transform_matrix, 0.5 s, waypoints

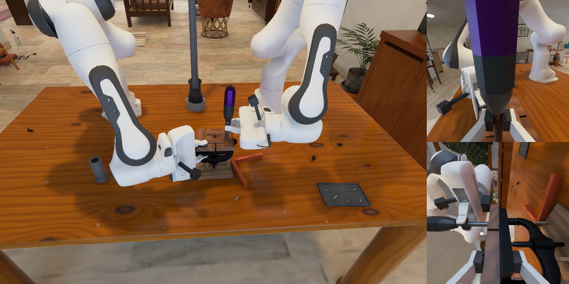R 494 21 133, -36 93 0, 0 0 -100, 34. L 465 105 207, -13 -99 3, -99 13 -4, 11. Camera 1118 3 669, -78 6 -63, 7 100 1
right matrix: 0.932 0.002 -0.363 0.494 0.363 0.000 0.932 0.021 0.002 -1.000 -0.001 0.133; gripper: 0.034
left matrix: -0.034 -0.991 -0.127 0.465 0.030 0.126 -0.992 0.105 0.999 -0.038 0.025 0.207; gripper: 0.011

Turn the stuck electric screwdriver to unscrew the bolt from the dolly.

right matrix: 0.934 0.004 -0.358 0.494 0.358 -0.002 0.934 0.021 0.003 -1.000 -0.004 0.133; gripper: 0.000
left matrix: -0.053 -0.972 0.230 0.462 -0.001 -0.230 -0.973 0.106 0.999 -0.052 0.012 0.208; gripper: 0.000
